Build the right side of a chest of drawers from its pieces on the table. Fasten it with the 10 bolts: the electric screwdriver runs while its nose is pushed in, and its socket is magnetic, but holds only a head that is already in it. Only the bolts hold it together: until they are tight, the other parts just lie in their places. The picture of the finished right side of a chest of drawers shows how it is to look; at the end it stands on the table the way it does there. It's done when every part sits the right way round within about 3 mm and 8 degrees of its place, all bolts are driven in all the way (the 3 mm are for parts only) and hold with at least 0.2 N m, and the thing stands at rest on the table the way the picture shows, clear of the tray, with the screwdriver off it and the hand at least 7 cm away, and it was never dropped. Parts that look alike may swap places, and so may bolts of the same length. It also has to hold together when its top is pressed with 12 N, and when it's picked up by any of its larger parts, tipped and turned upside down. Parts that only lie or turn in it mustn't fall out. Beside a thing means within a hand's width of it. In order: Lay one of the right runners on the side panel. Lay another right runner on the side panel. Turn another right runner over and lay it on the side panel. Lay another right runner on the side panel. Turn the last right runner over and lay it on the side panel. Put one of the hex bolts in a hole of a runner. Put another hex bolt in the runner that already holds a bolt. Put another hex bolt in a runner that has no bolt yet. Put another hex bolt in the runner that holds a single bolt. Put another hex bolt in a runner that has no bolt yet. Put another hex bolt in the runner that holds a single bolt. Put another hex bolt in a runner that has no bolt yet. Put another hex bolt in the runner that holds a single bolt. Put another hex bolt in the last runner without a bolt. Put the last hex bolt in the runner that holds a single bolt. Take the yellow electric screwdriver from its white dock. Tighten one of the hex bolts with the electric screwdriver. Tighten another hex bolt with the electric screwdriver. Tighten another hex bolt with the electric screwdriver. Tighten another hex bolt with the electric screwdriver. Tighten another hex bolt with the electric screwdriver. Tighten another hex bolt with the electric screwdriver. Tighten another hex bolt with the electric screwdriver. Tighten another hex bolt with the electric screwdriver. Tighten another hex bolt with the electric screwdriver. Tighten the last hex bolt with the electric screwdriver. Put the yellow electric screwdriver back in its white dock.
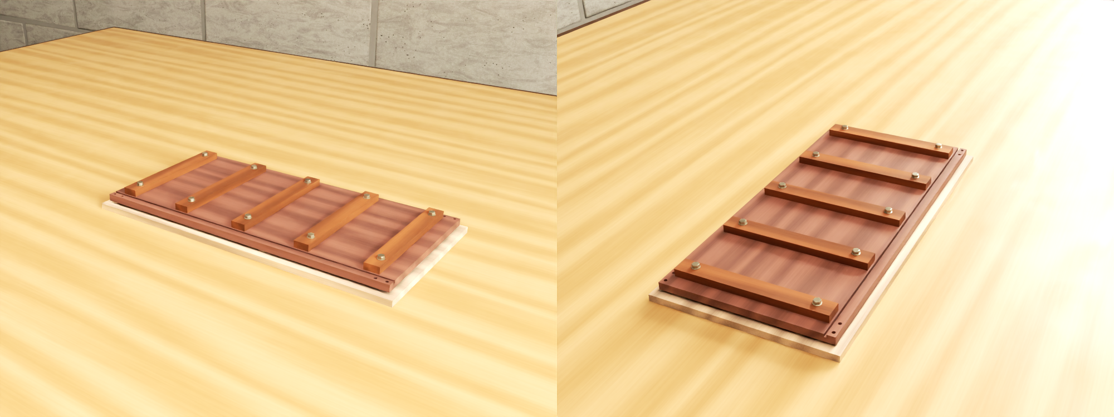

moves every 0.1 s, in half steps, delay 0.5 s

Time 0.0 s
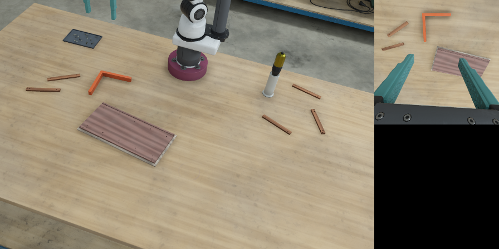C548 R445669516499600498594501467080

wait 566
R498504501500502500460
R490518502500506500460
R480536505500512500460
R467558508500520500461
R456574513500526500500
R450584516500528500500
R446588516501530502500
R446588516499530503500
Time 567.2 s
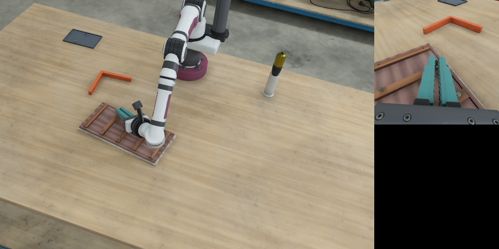C548 R459745482443537574582517554006

hold
hold
hold
hold
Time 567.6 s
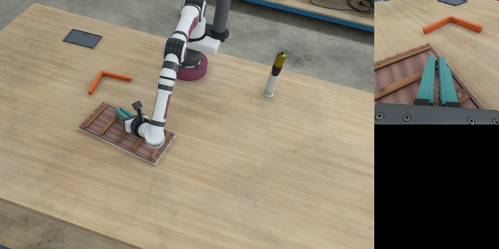C548 R459745482443537573582517554006

hold
hold
hold
hold
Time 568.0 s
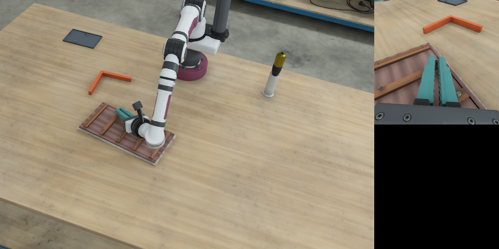C548 R459746482443537573582517554006

hold
hold
hold
hold
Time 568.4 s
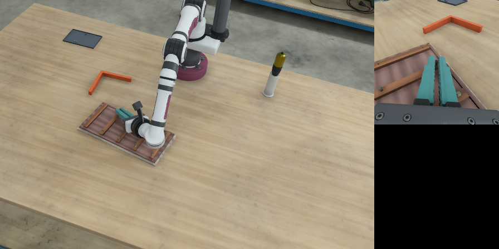C548 R459745482443537573582517554006

hold
hold
hold
hold
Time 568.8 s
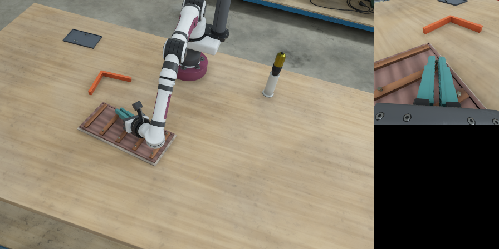C548 R459745482443537573582517554006

hold
hold
hold
hold
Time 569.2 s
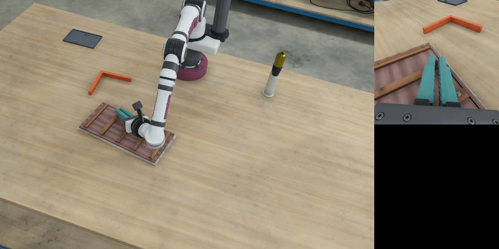C548 R459745482443537573582517554006

hold
hold
hold
hold
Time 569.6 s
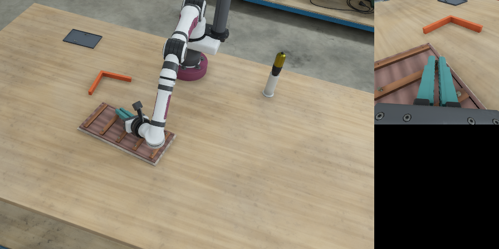C548 R459745482443537573582517554006

hold
hold
hold
hold
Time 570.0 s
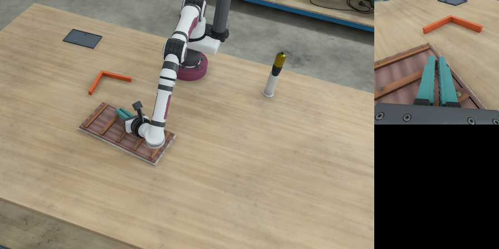C548 R459745482443537573582517554006

hold
hold
hold
hold
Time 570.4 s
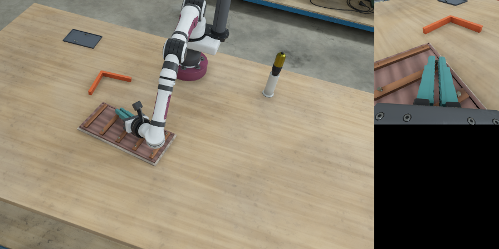C548 R459745482443537573582517554006

hold
hold
hold
hold
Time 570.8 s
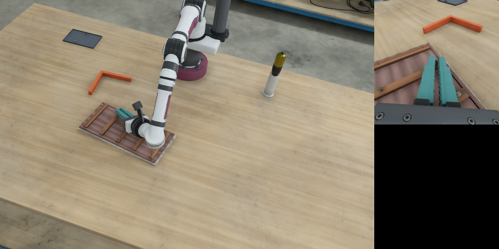C548 R459745482443537573582517554006

hold
hold
hold
hold
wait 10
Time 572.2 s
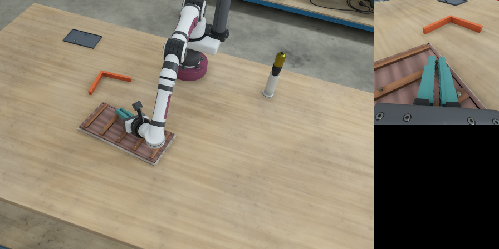C548 R459745482443537573582517554006

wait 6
R500502500
R500506500500500500514
R498504501500500500508
hold
R500500500
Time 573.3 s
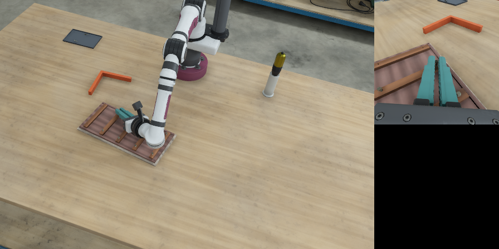C548 R459745482443537573582517554006

R500498500500502500500
R498488501497512499500
R496476506493526499497
R491474524488544497507
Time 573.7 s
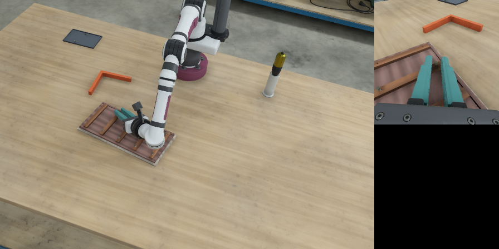C548 R459746482443537574582517554014

R484478542484558498500
R476484554482564499500
R470490560481566502500
R469492562480566505500
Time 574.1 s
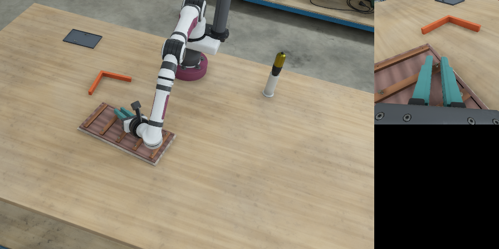C548 R459743483453540579588519543011

R472492565480568505500
R470490566481566506500
R469490564482566508500
R471492563485566511500
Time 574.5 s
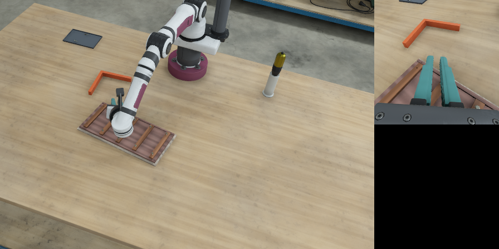C548 R454740493487551585598521503011

R472494565486568513500
R471494568487566515500
R469494569488566516500
R471496568488566518500
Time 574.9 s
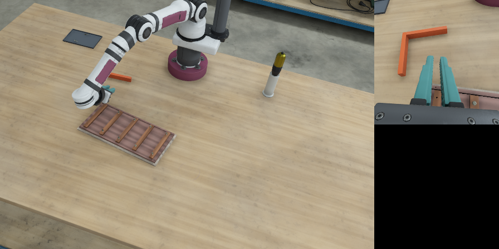C548 R448739507524563574586522454011

R472498565490564517500
R471498563493564518500
R469498564496566520500
R469498564498566521500
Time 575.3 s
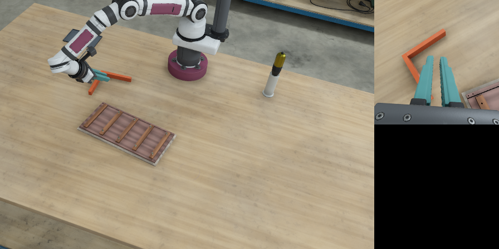C548 R442737523549574546546523414011

R469498562501566522500
R469500562504566523500
R469502564505566522500
R471502568507564521500
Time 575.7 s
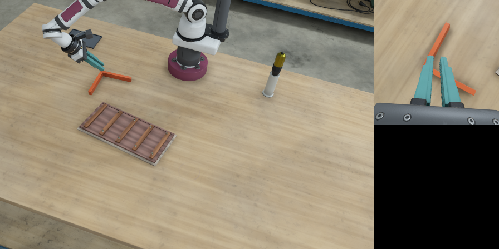C548 R437737535554582520504521402011

R472502570509564520500
R470502566511564519500
R470502566514566518500
R472504565516566517500
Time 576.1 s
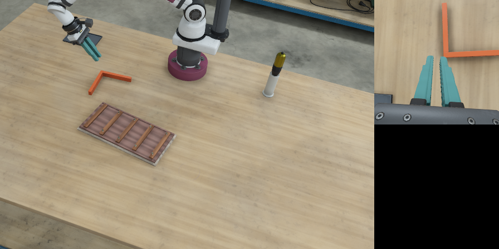C548 R431737549544590497455519413011

R472508565517566514500
R472510565520564511500
R469512564522564510500
R469512564524566509500
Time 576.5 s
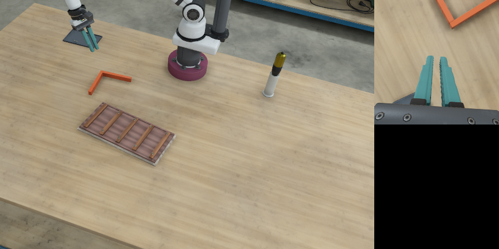C548 R425738565525596487414516451011

R468514565523566507500
R469514564523564503500
R472514559522560501500
R481510537516540502500
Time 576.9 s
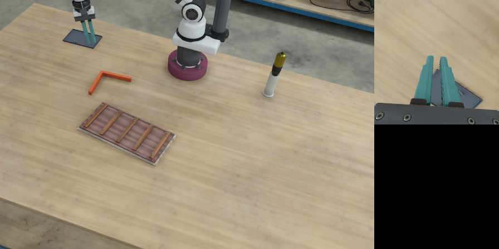C548 R421739576514599490401513491011

R493504514
hold
hold
hold
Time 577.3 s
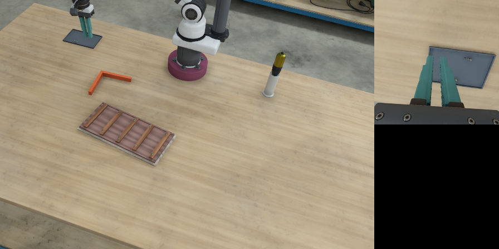C548 R415742589509600501408508538011

R492502512505514498500
R481508537514540496500
R474514555519558494500
R473516562520562491500
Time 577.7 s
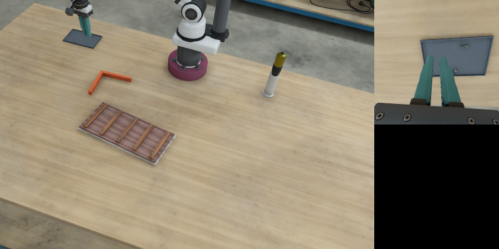C548 R415743591509600503411506545011

R478522554516552493500
R485534535511534495500
R493532518505518498500
hold
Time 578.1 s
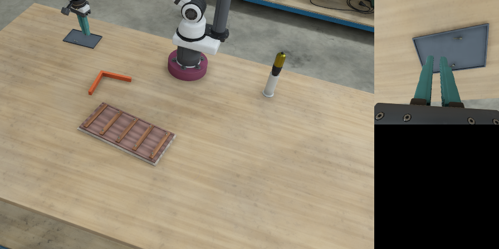C548 R412744597513599509424504565011

R499504503
hold
hold
hold
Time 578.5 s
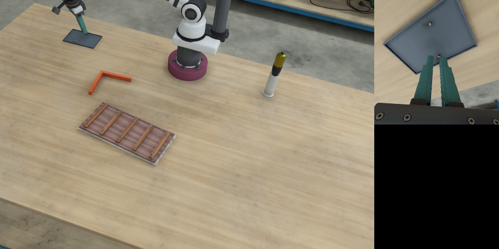C548 R409750605521597512445502584011

hold
hold
hold
hold
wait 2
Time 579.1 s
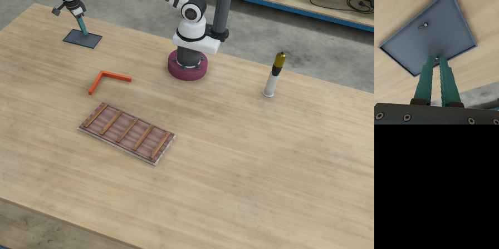C548 R408750605520597512445501584011

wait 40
R500500500502502499500
R499504498502508499500
R499510498500512500500
R500514500500510500500
R500514500500506500500
hold
hold
R500502500500500500489
hold
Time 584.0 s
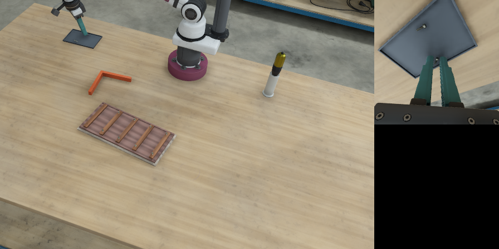C548 R408751605522597511450501587011

hold
hold
hold
hold
hold
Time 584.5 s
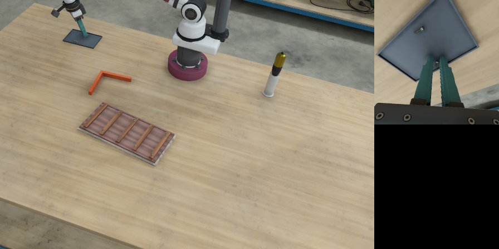C548 R408752605522597511452501587011

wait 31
R501492497499496503500
R503474492497492508500
R506460473495484513500
R512460438491476519500
R517468407489470525500
R524472393485470526500
R526476387483470525500
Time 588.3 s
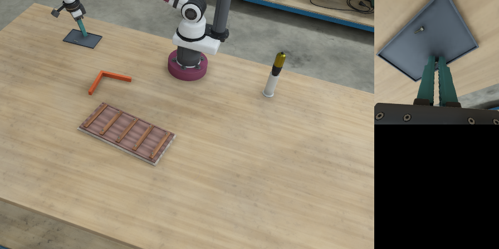C548 R408751604520597511450500587006

R525478386482468523500
R525478384479468522500
R525480384477468521500
R525482386475468522500
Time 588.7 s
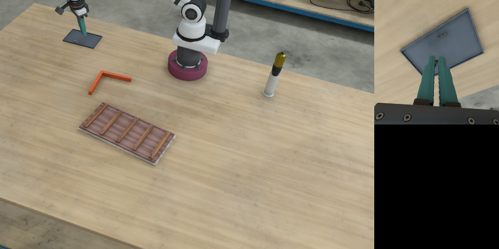C548 R411744588500600507434495575006

R526482387474468520500
R526484387473468519500
R524486386471468518500
R522488387471468518500
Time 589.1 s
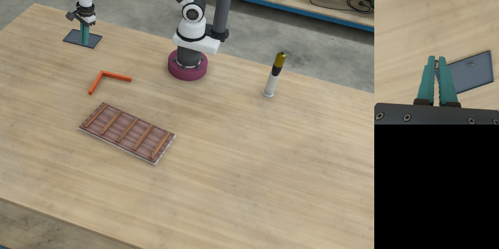C548 R416740567484599495421491561006

R521486390470470516500
R521486390467470515500
R522490387466470511500
R522494387465470509500
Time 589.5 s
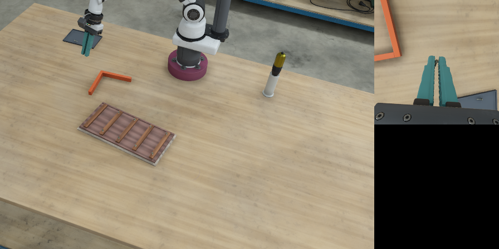C548 R421737544474593474411488544006

R520498388464470507500
R519502391464470507500
R521506394465470505500
R521510396465470500500
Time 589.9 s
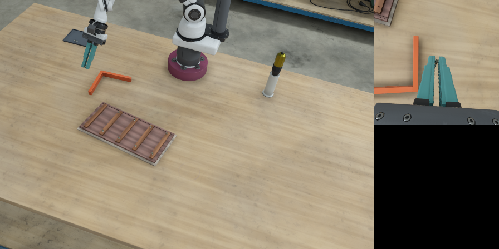C548 R425735521472582450405485527006

R519512395464472498500
R518514393465474496500
R519514395466474493500
R515520412471478493500
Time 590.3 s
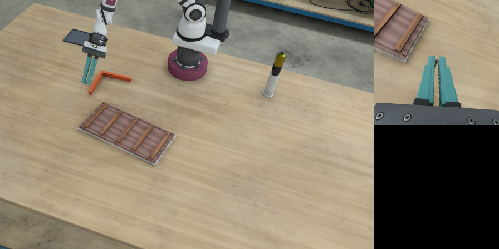C548 R430735498482567428402485511006

R509530446480486496500
R504532474
R500520491
hold
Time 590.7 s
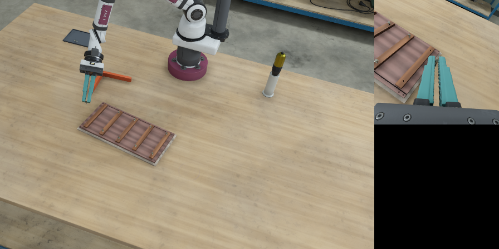C548 R434738473502546411401488492006

hold
hold
hold
hold
